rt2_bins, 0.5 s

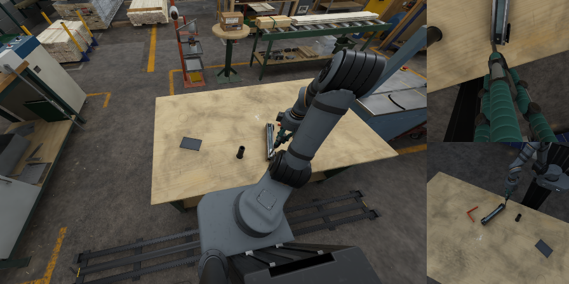R 388 -289 238, 1 -1 -100, 44 -90 1, 31. Base. Camera 10 156 885, 55 -10 -83, -18 -98 0

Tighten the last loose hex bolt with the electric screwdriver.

0 128 129 125 128 128 128 255 128 128 128
